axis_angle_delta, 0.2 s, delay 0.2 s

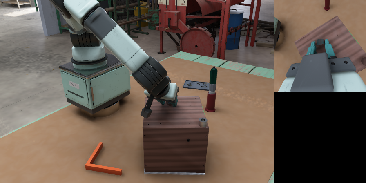R 450 -55 207, -18 67 -72, 97 26 1, 33. Camera 890 -694 634, -61 66 -45, 75 66 -4

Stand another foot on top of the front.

position: -0.1 0.0 0.0; rotation: 0.86 0.51 -0.03 0.9; gripper: 0.0
